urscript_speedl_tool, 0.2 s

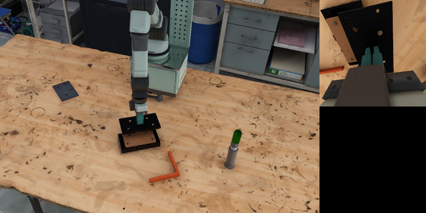R -65 1070 1119, -2 100 -1, -26 0 97, 7. Camera 1161, 2 66 75, 100 -3 0

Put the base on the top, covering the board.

speedl(in_tool([0.016, -0.048, 0.011, 0.00, 0.00, 0.00]), a=5)
rq_move(255)
